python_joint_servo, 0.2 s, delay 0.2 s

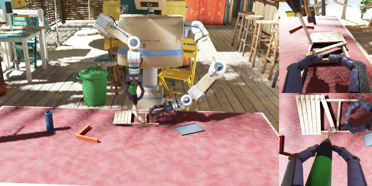R joints 109 0 -122 90 -57 16 91, 398 -80 178, 4 1 -100, 1 100 1, 28, tips 0 -22 145, 0 23 146. L joints 42 31 -91 80 -12 24 125, 324 0 53, 3 -94 -34, -100 -3 0, 12, tips 0 15 130, 0 -14 131. Torso joints 540. Base. Camera 1938 18 828, -93 -4 -37, -5 100 0
right.servo_j([1.907, -0.009, -2.130, 1.572, -0.994, 0.283, 1.592])
right.gripper.move(0.028)
right.move_thumb(0.000, -0.022, 0.145)
right.move_index(0.000, 0.023, 0.146)
left.servo_j([0.732, 0.533, -1.586, 1.388, -0.204, 0.424, 2.173])
left.gripper.move(0.012)
left.move_thumb(0.000, 0.015, 0.130)
left.move_index(0.000, -0.014, 0.131)
torso.move(0.540)
base.move(0.000, 0.000, 0.000)

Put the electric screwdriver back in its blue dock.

right.servo_j([1.931, -0.005, -2.113, 1.578, -1.010, 0.305, 1.593])
right.gripper.move(0.013)
right.move_thumb(0.000, 0.002, 0.135)
right.move_index(0.000, -0.018, 0.122)
